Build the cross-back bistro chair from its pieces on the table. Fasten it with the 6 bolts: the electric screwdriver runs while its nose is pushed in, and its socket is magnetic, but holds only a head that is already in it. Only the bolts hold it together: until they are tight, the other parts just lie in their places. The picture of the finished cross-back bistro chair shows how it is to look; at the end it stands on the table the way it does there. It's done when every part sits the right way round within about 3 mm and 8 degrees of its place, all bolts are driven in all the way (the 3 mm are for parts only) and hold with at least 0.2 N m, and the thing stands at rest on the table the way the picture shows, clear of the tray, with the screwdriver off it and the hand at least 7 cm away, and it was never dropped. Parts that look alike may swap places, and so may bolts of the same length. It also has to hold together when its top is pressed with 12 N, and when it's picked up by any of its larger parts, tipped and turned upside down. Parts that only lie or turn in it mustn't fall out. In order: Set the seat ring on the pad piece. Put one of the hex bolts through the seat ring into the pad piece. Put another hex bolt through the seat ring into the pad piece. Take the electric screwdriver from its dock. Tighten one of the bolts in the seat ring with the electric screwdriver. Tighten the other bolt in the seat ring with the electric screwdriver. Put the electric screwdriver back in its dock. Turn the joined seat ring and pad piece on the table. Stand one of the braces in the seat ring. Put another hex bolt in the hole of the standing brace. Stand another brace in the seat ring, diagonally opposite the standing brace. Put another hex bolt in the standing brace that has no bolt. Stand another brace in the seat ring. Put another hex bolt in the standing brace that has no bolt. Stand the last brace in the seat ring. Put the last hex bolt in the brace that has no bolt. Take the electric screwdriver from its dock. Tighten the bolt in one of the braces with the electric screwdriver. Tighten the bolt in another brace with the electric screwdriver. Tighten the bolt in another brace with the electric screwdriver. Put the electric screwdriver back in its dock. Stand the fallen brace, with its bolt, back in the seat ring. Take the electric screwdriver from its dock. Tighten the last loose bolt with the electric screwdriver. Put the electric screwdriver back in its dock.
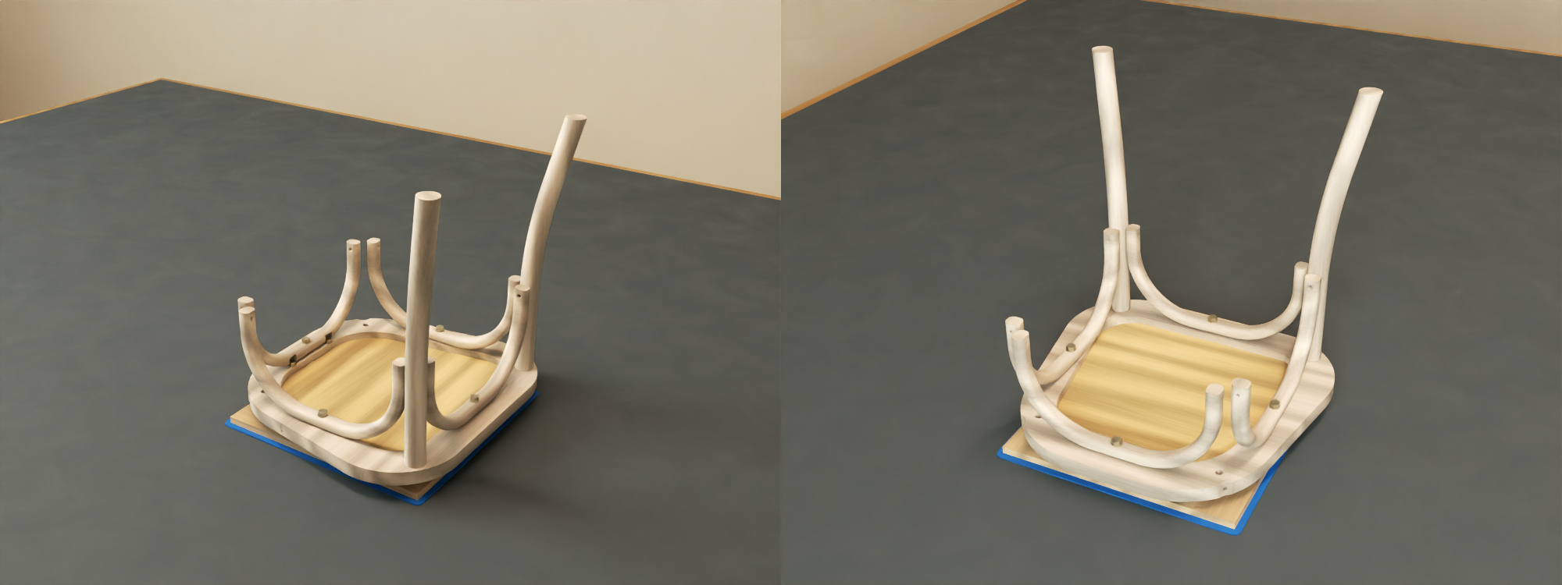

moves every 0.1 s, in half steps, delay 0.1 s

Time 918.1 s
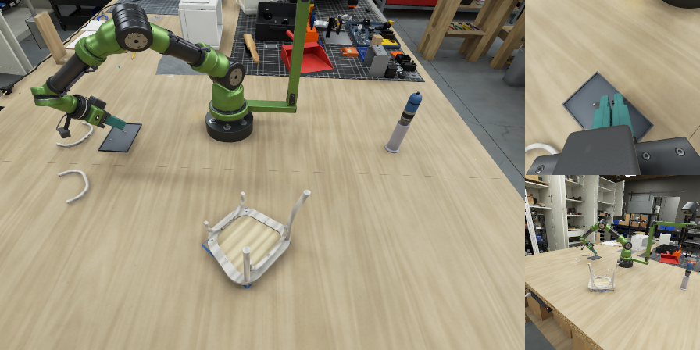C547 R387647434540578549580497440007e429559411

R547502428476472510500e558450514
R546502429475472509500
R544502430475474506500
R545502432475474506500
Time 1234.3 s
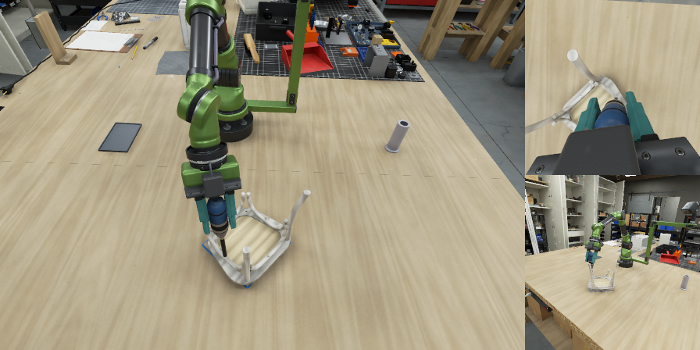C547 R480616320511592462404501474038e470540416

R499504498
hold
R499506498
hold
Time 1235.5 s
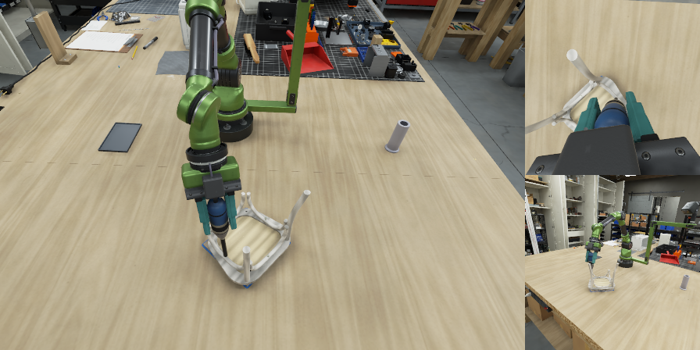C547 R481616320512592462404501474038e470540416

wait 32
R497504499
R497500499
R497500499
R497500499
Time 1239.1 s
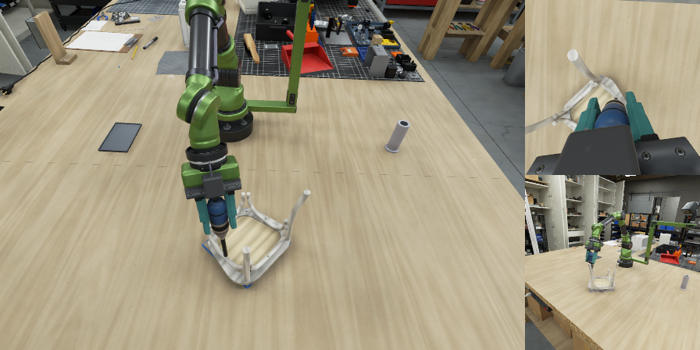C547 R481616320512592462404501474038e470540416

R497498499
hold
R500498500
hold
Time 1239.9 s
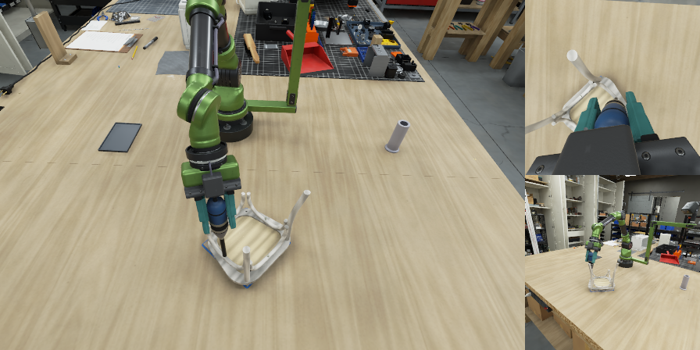C547 R480616320511592462403500474038e470540416

R500500500
hold
R501502502
R500504500
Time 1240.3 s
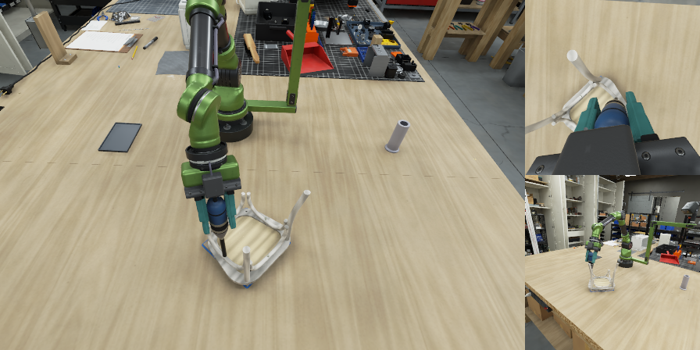C547 R480616320511592462403501474038e470540416

R502504499
hold
R500506500
hold
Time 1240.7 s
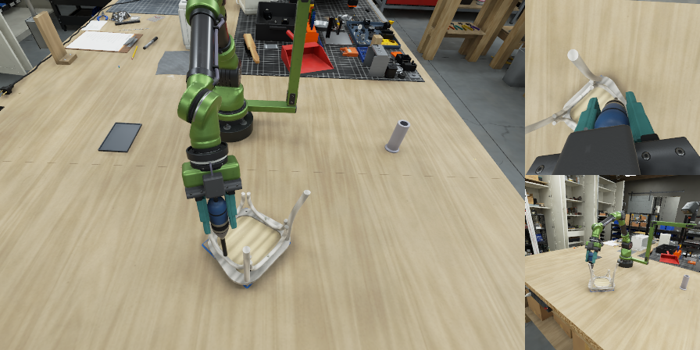C547 R481616320511592463403501474038e470540416

hold
R498504497
R498506497
hold
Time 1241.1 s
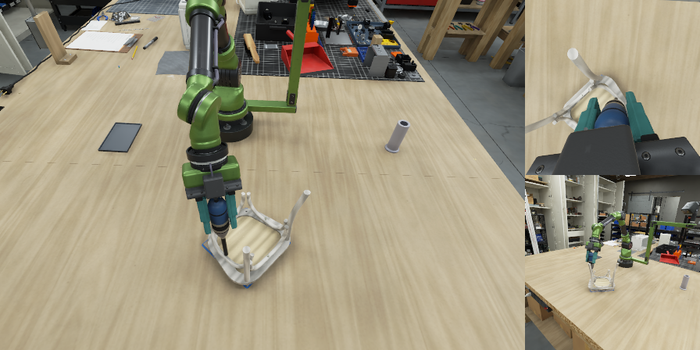C547 R481616320511592463403502474038e470540416

R498506497497502502500
hold
hold
hold
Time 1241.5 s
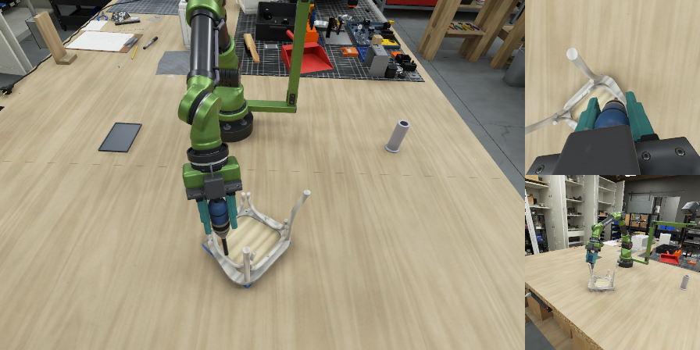C547 R481617320511592464403502475038e470541416

hold
hold
hold
hold
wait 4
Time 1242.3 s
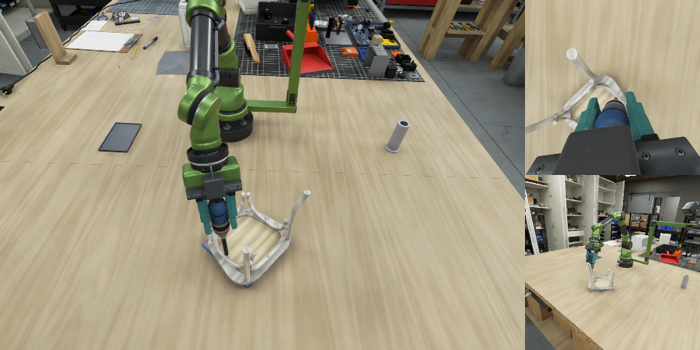C547 R481617320511593464403502475038e470541415

hold
hold
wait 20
R495502496
R497500495
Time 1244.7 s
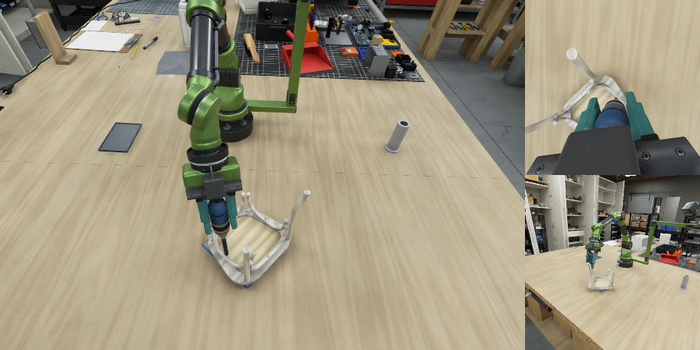C547 R481617320511593464403502475038e470541415

R497498495
R495498496
R496496498
R497496499
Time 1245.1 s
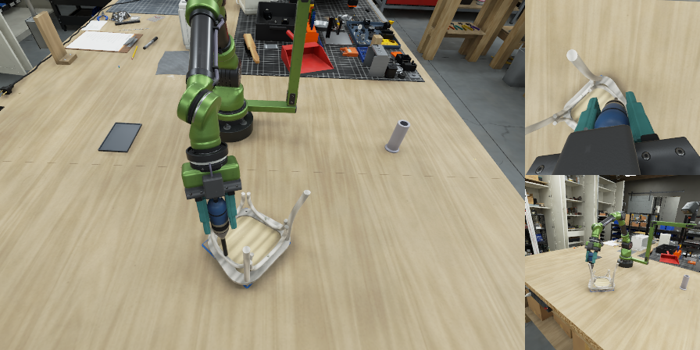C547 R481616320511592463403501475038e470541416

hold
hold
R502498499
hold
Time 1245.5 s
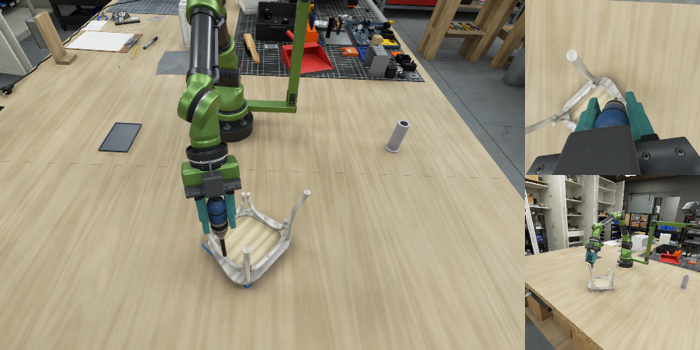C547 R480616320510592462403500475038e470540416

R500498500
hold
R497500499
hold
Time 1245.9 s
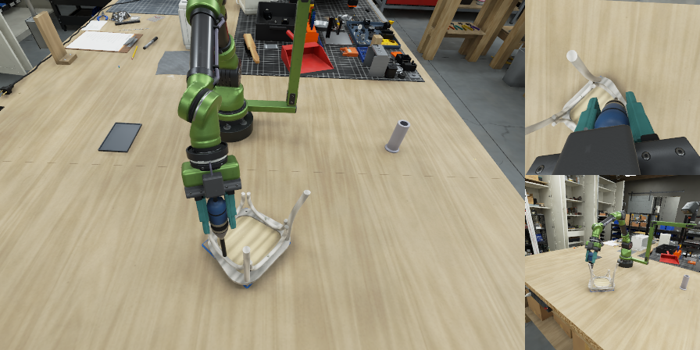C547 R480616320510592462403500475038e470540416

R500502500
hold
R500504500
hold
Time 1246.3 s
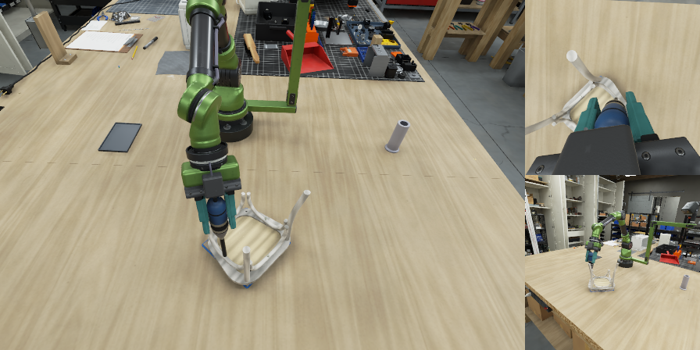C547 R480616320511592462403501475038e470540416

R500506500
hold
hold
R499506498
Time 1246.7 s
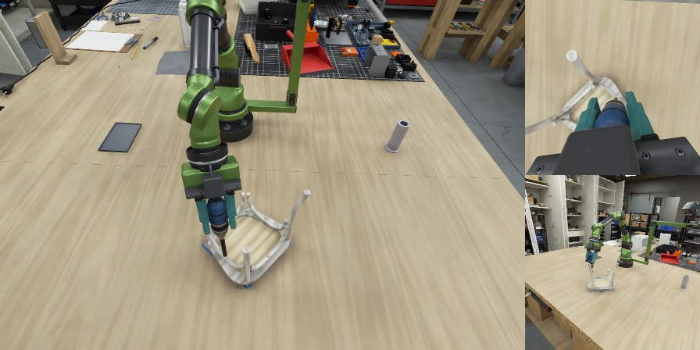C547 R480616320511592462403501475038e470540416

hold
hold
R500506500
hold
hold
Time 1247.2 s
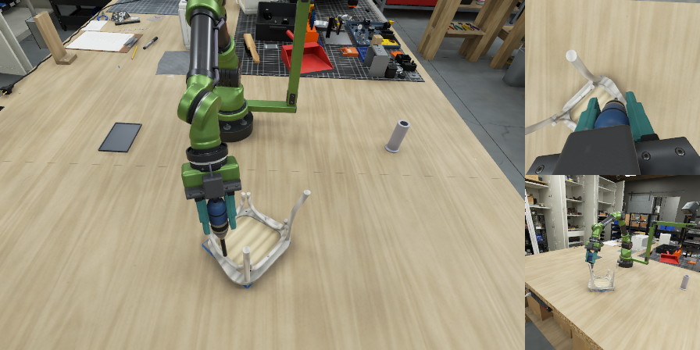C547 R480616320511592462403501475038e470540416

R499506498
hold
hold
hold
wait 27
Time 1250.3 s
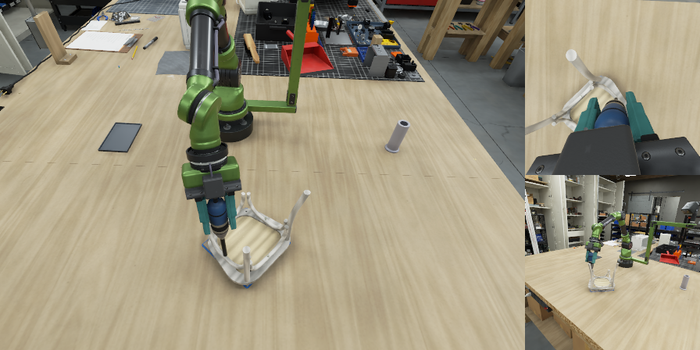C547 R481616320511592463403501475038e470541416

hold
R499504498
R499500498
hold
R499500498
R499500498
R501498497
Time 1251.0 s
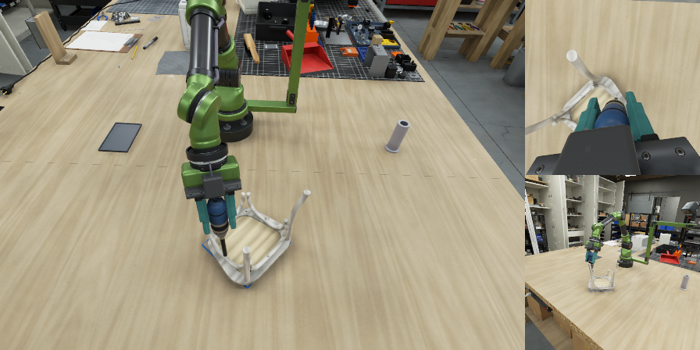C547 R481616320511592463403501475038e470540416

hold
hold
R500498500
hold
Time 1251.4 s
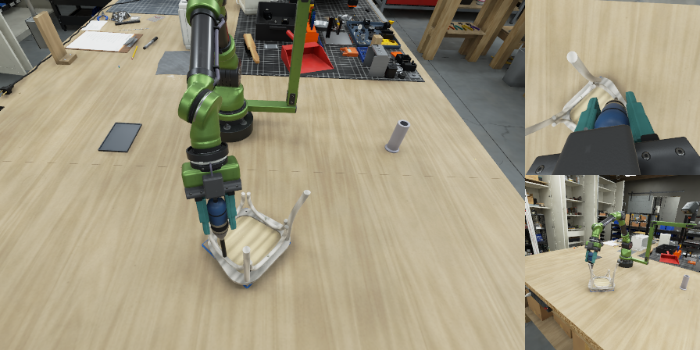C547 R481616320510592462403500475038e470540416

hold
hold
R500500500
hold
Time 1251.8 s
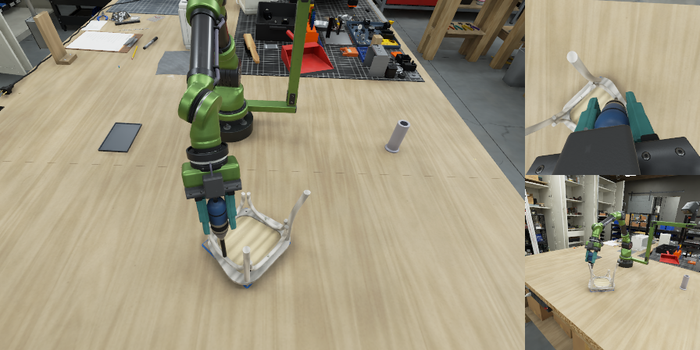C547 R481616320510592462403500475038e470540416

R500502500
hold
R500504500
hold
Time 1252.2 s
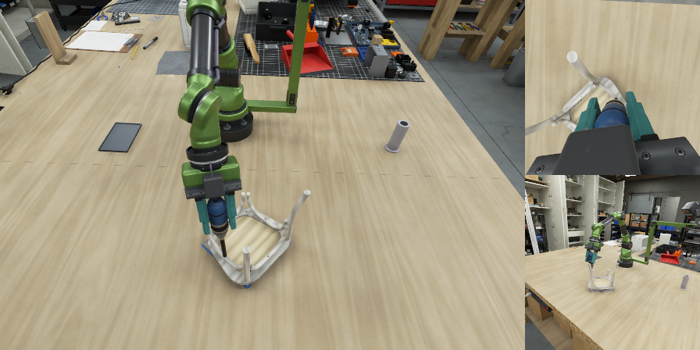C547 R481616320510592462403500475038e470540416

R498506501
hold
R500506500
hold
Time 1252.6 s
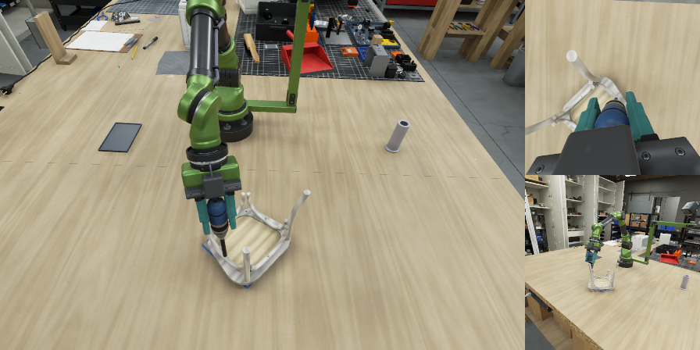C547 R480616320511592462403501475038e470540416

R499506498
hold
R499508498
hold
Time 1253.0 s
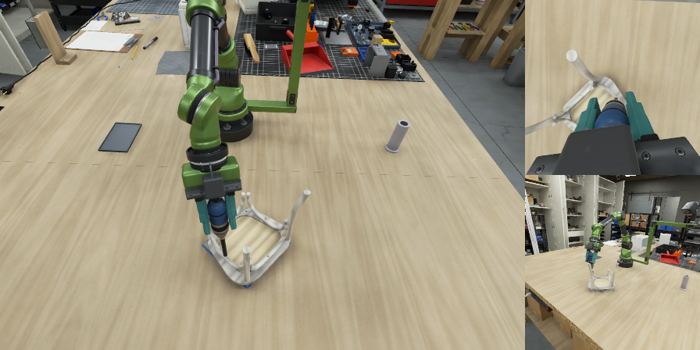C547 R481616320511592463403501475038e470541416

hold
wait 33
R498502497
R498500497
R497500499
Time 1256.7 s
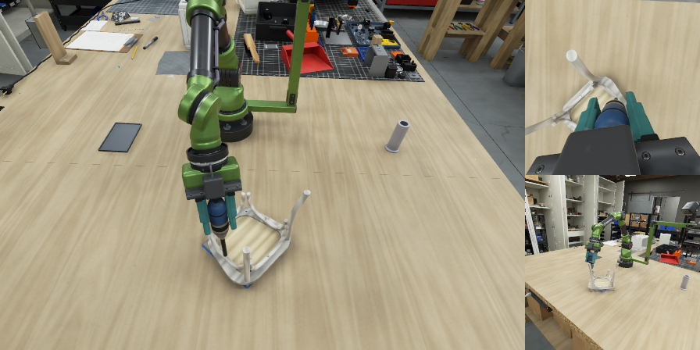C547 R481616320511592463403501475038e470541416

R497500499
R499498498
R499498498
hold
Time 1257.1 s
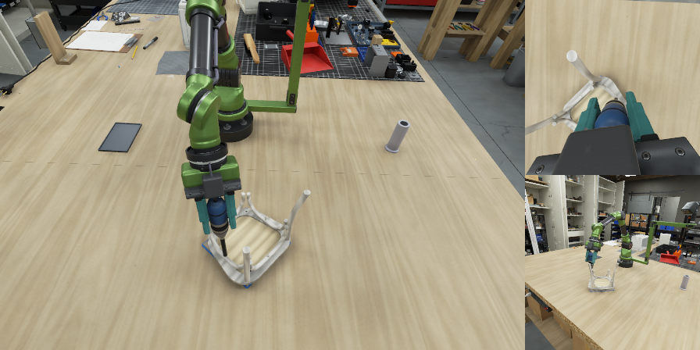C547 R480616320511592462403501475038e470540416

R498498501
hold
hold
hold
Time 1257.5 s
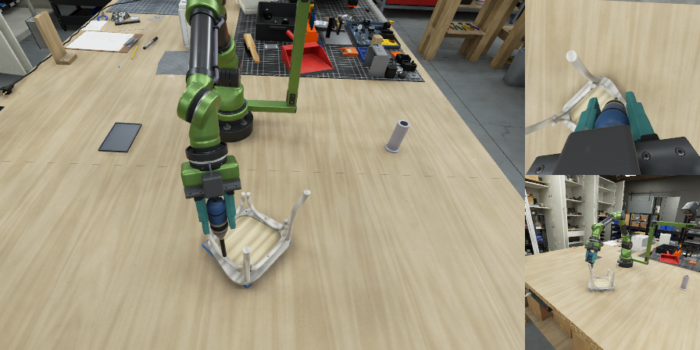C547 R480616320510592462403501475038e470540416

hold
R502500499
R502502499
hold
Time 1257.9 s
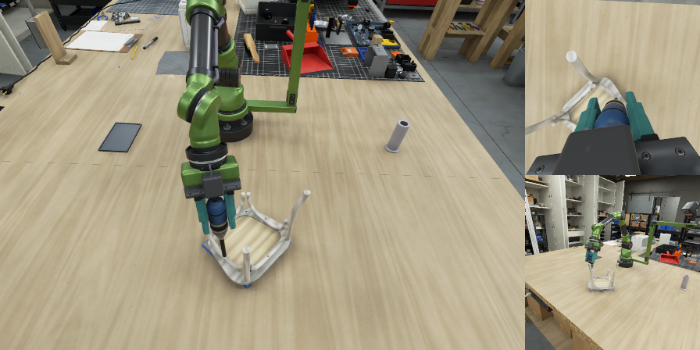C547 R480616320510592462403500475038e470540416

hold
R500504500
hold
R500506500
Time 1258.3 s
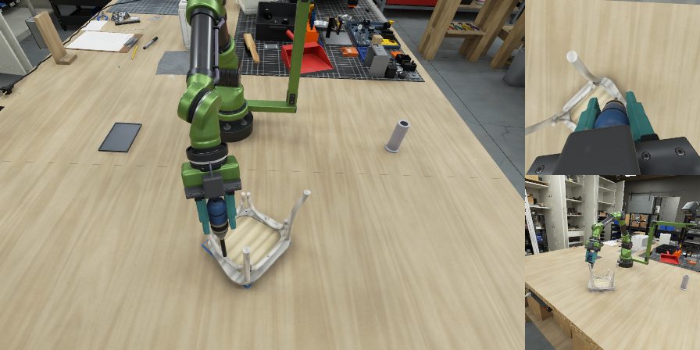C547 R480616320510592462403501475038e470540416

hold
hold
R499506498
hold
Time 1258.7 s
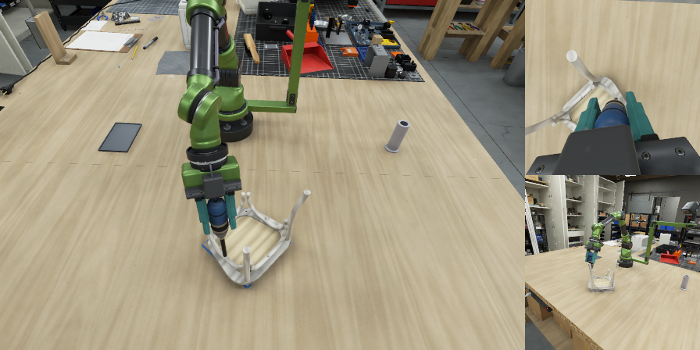C547 R481616320511592462403501475038e470540416

R497506499
hold
R499508498
R499508498
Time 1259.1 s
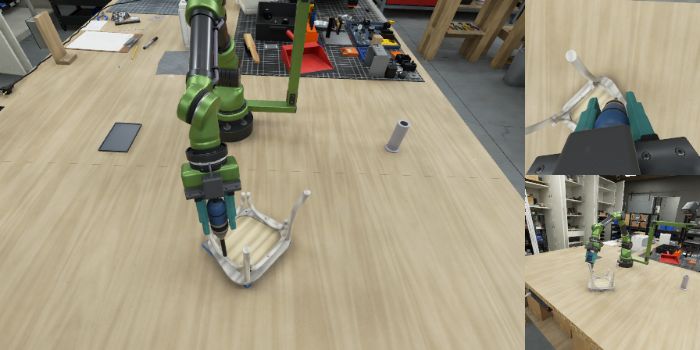C547 R480616320511592462403501475038e470541416

hold
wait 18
R499508498
R499510498
hold
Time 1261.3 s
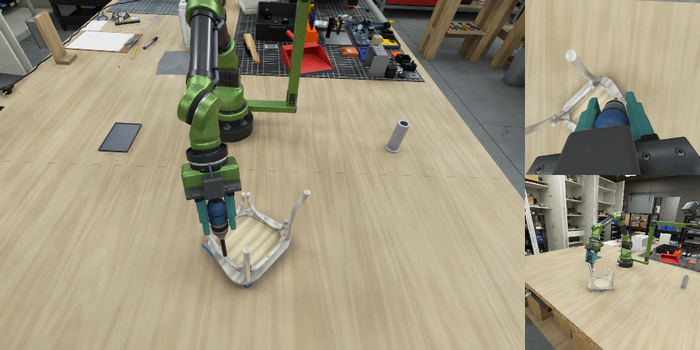C547 R480617320511592463403501475038e470541416

hold
R497510499
hold
hold
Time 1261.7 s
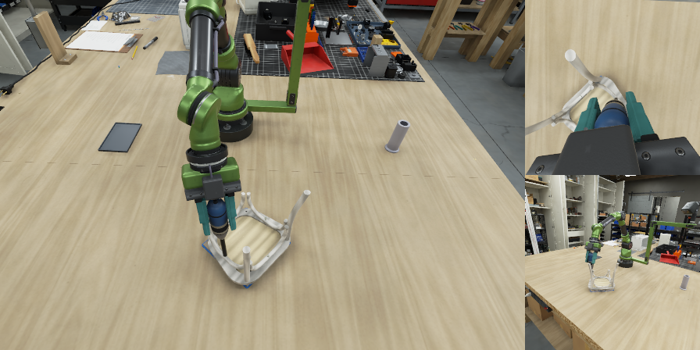C547 R480617320511592463403501475038e470541415

R498510497
hold
hold
hold
R498510497
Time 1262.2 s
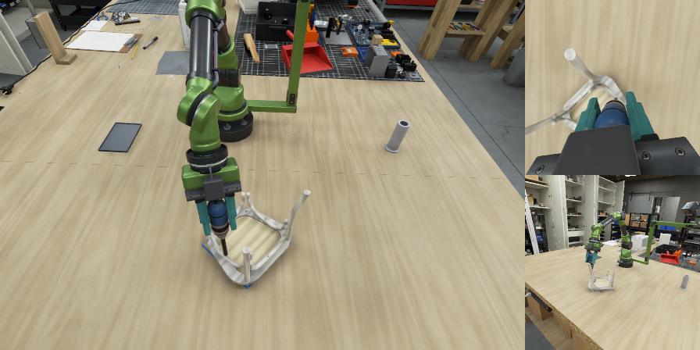C547 R481617320511593464403502475038e470541415

hold
hold
hold
hold
hold
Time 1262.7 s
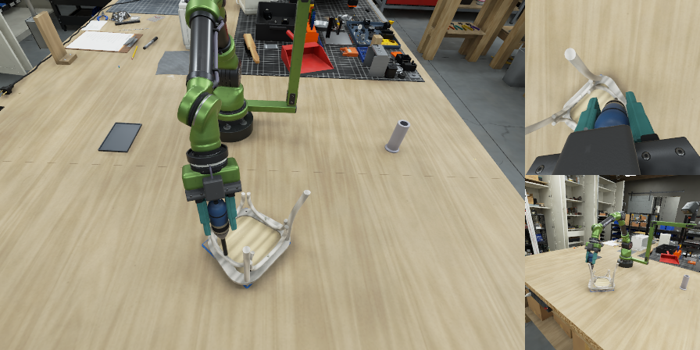C547 R481617320511593464403502475038e470541415

hold
hold
hold
hold
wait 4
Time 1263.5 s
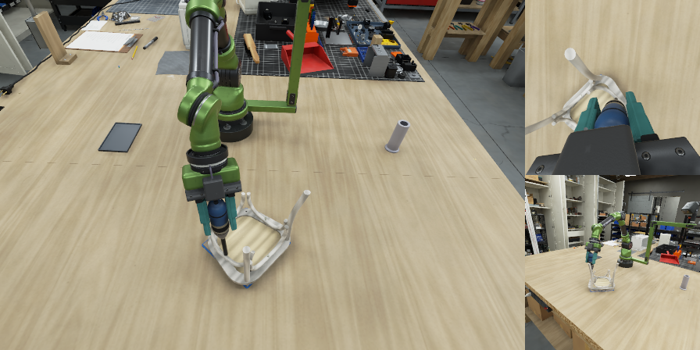C547 R481617320511593464403502475038e470541415

R497510495
hold
hold
hold
hold
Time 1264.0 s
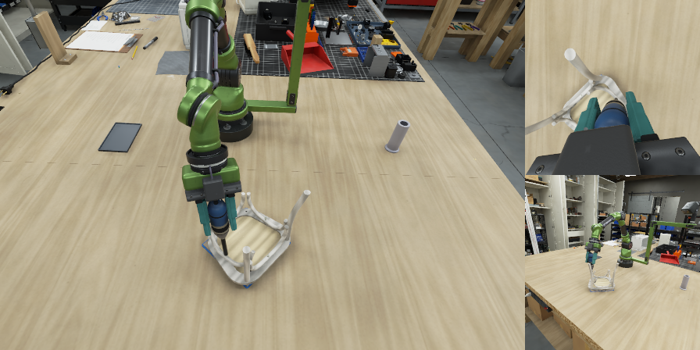C547 R481617320511593464403502475038e470541415

R496508498
hold
hold
hold
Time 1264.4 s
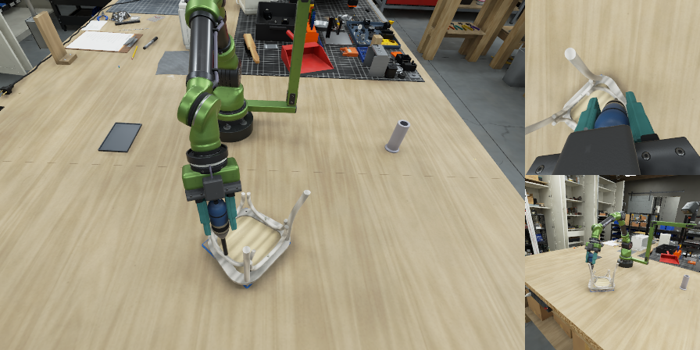C547 R481617320511592464403502475038e470541415

R497510495
hold
R495508496
hold
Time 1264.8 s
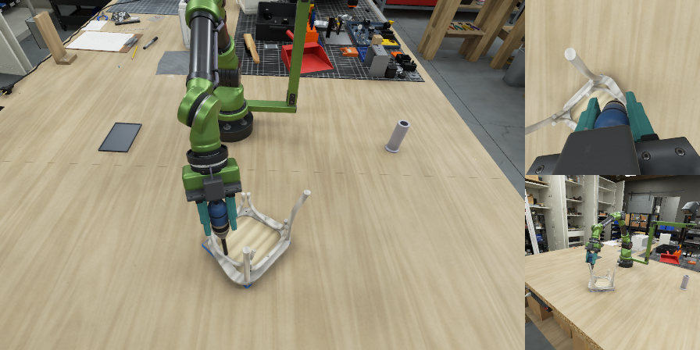C547 R481618320511593464403502475038e470541415

hold
hold
R495510496
hold
hold
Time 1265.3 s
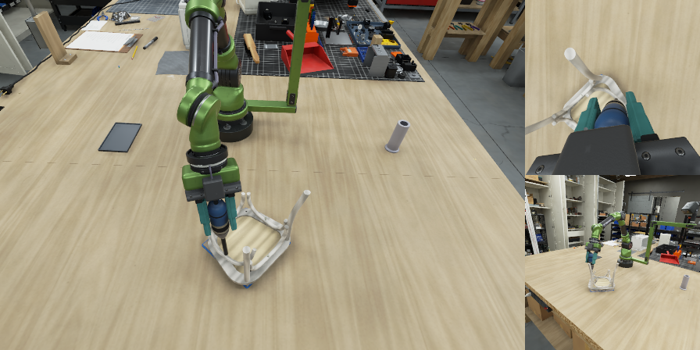C547 R481618320512593464403502475038e470541415

hold
hold
R497510495
hold
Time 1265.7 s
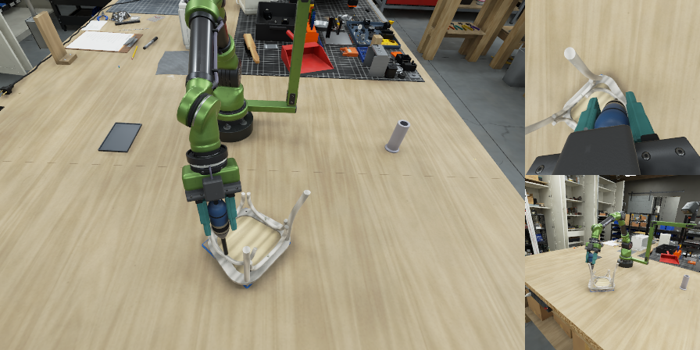C547 R481618320512593464403502475038e470541415

R495510496
hold
hold
hold
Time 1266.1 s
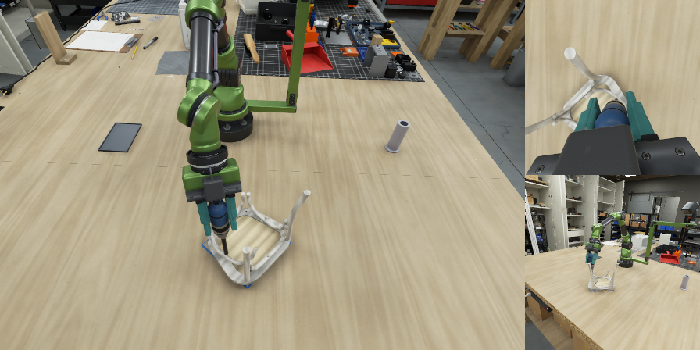C547 R481618320512593464403502475038e470541415

hold
hold
hold
R495510496
hold
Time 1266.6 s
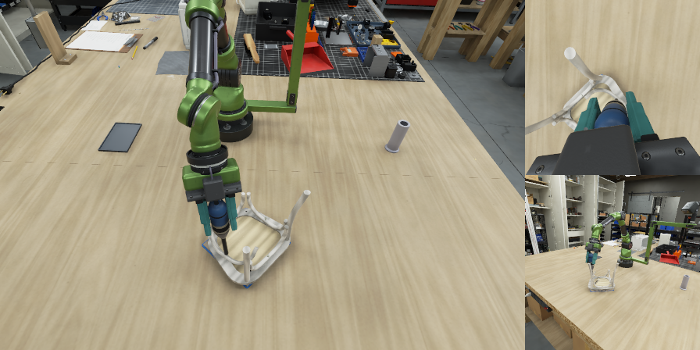C547 R481618320512593464403503475038e470541415

hold
R494508494
hold
hold
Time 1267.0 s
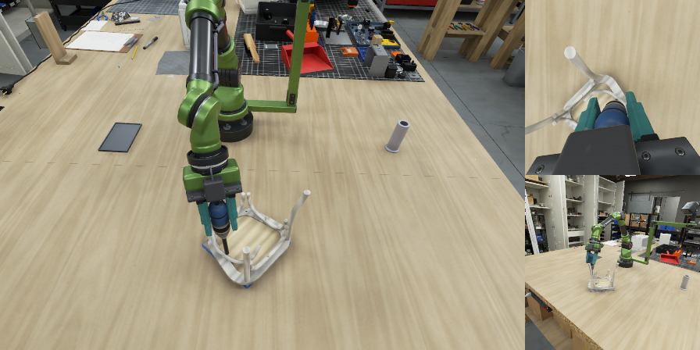C547 R481618320512593464403503475038e470541415

hold
hold
hold
hold
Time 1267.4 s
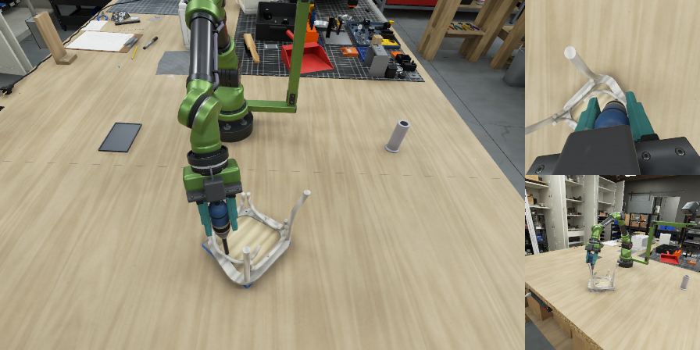C547 R481618320512593464403503475038e470541415

R492508495
hold
hold
R493508493
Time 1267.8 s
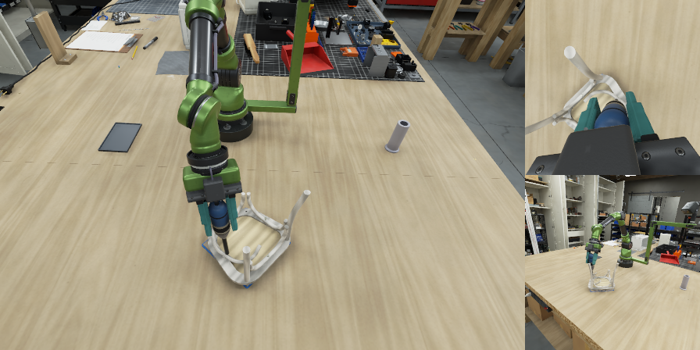C547 R481618320512593464403503475038e469541415

hold
R492510495
hold
R492508495
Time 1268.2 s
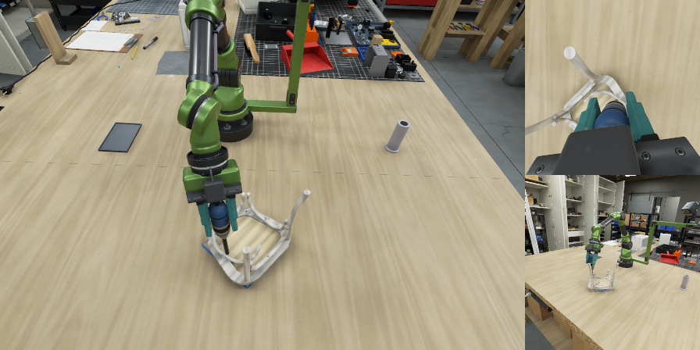C547 R481619320512592464403503475038e469541415

hold
hold
hold
hold
hold
hold
R492510495
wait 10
R492508495
hold
hold
hold
hold
hold
hold
hold
R492510495
hold
R492512495
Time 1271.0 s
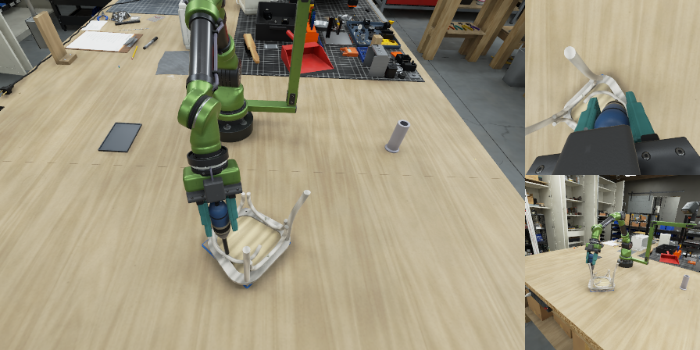C547 R481619320512592464403503475038e469541415

hold
hold
hold
R492514495
hold
hold
hold
hold
hold
hold
hold
hold
hold
hold
R492516495
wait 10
R492518495
hold
R492520498
R492520498
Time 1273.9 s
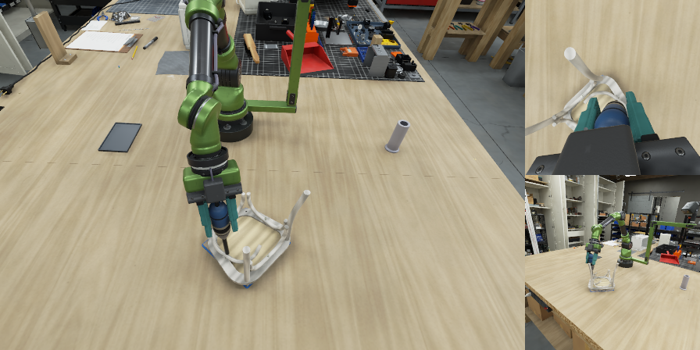C547 R481619320512592464403503475038e469541415

hold
hold
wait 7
R492522495
hold
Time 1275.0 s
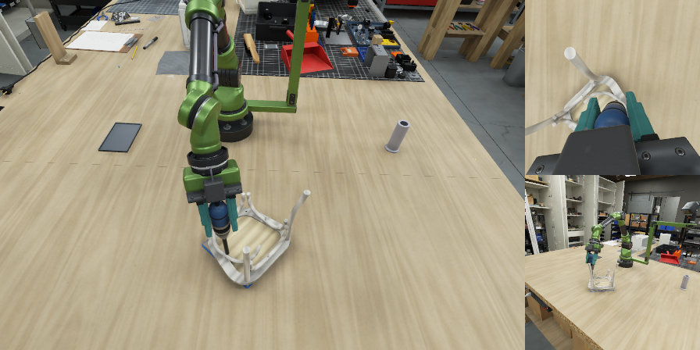C547 R481619320512592463403503475038e469541415

R492524498
hold
hold
hold
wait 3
